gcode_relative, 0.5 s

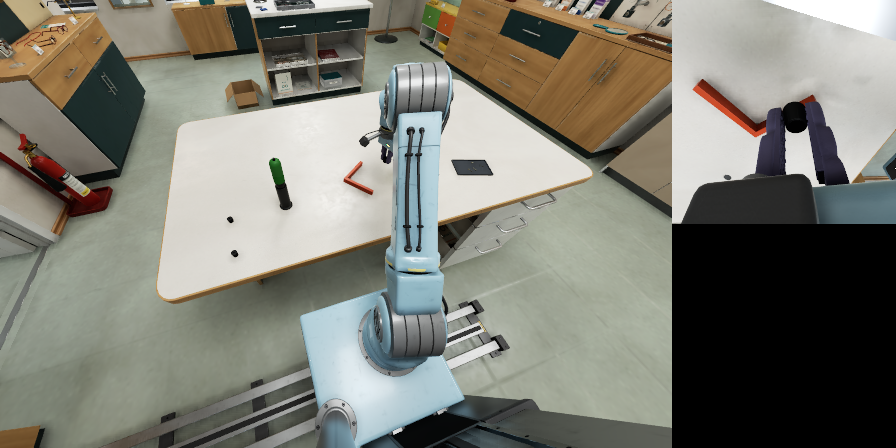R 601 -209 881, -5 0 -100, -96 -29 4, 17. Base. Camera 9 163 1408, 55 -17 -81, -30 -95 0

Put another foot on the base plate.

G91 G1 X28.3 Y-73.0 Z0.9 A0.0 B0.0 C0.0 S0.1
